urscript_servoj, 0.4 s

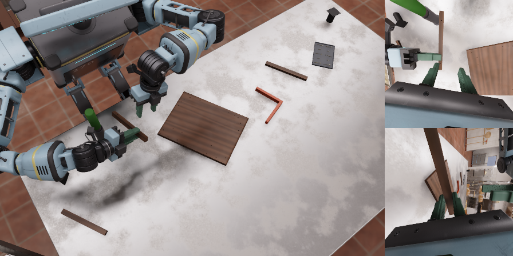R joints 103 46 -75 106 -51 48 23, 480 -36 921, -13 91 -40, -19 37 91, 18. L joints 134 25 -79 101 107 -89 79, 471 26 1008, 0 -25 -97, 0 97 -25, 46. Torso joints 330. Base. Camera 1039 -201 1961, -39 29 -88, 59 81 1
servoj([1.8012, 0.7952, -1.3104, 1.8518, -0.8849, 0.8396, 0.3928]) # right
rq_move(213) # right
servoj([2.3401, 0.4294, -1.3823, 1.7559, 1.8592, -1.5570, 1.3790]) # left
rq_move(148) # left
set_torso([0.330])
set_base([0.000, 0.000, 0.0000])

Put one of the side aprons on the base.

servoj([1.7674, 0.8923, -1.3160, 1.8899, -0.8378, 0.7078, 0.5055]) # right
rq_move(255) # right
servoj([2.3003, 0.3585, -1.4142, 1.8063, 1.8119, -1.3989, 1.4797]) # left
set_torso([0.331])
